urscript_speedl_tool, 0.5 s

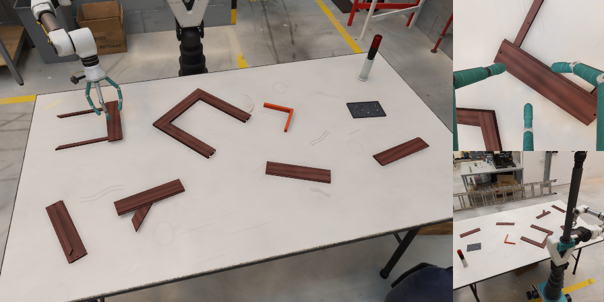R -465 947 1022, 14 95 -26, -25 29 92, 80, tips 0 -46 199, 41 23 200, -41 23 200. Base. Camera 1783, 1 76 66, 100 -1 0

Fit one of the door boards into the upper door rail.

speedl(in_tool([0.007, 0.001, 0.003, 0.00, 0.00, 0.00]), a=5)
rq_move(138)
set_thumb([0.000, 0.000, 0.000])
set_index([0.000, 0.000, 0.000])
set_middle([0.000, 0.000, 0.000])
set_base([0.000, -0.005, 0.000])
